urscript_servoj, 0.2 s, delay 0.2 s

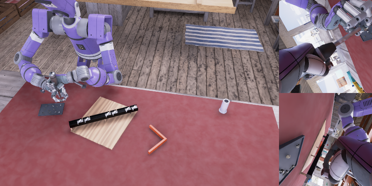R joints 58 39 -52 112 92 -26 -129, 485 43 79, 79 56 -26, -58 82 0, 0, tips 17 39 107, 19 51 108, 7 44 64, -10 42 57. L joints 56 20 -13 118 74 -65 -112, 545 19 217, 86 -46 -24, 48 88 4, 0, tips 36 -64 103, 20 -35 72, 5 -34 71, -9 -30 67. Torso joints 354. Base. Camera 1317 710 1082, -70 -15 -70, -21 98 -1
servoj([1.0166, 0.6810, -0.9146, 1.9560, 1.6025, -0.4515, -2.2539]) # right
rq_move(255) # right
set_thumb([0.017, 0.039, 0.107]) # right
set_index([0.019, 0.051, 0.108]) # right
set_middle([0.007, 0.044, 0.064]) # right
set_ring([-0.010, 0.042, 0.057]) # right
servoj([0.9803, 0.3498, -0.2341, 2.0583, 1.2889, -1.1411, -1.9476]) # left
rq_move(255) # left
set_thumb([0.036, -0.064, 0.103]) # left
set_index([0.020, -0.035, 0.072]) # left
set_middle([0.005, -0.034, 0.071]) # left
set_ring([-0.009, -0.030, 0.067]) # left
set_torso([0.354])
set_base([0.000, 0.000, 0.0000])

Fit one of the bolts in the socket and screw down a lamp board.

servoj([1.0163, 0.6812, -0.9143, 1.9559, 1.6037, -0.4517, -2.2552]) # right
set_thumb([0.017, 0.042, 0.105]) # right
set_index([0.020, 0.046, 0.104]) # right
set_middle([0.007, 0.045, 0.064]) # right
servoj([1.0065, 0.3530, -0.2486, 2.0412, 1.2836, -1.1621, -1.9299]) # left
set_thumb([0.034, -0.074, 0.096]) # left
set_index([0.021, -0.043, 0.054]) # left
set_middle([0.006, -0.041, 0.053]) # left
set_ring([-0.010, -0.041, 0.047]) # left
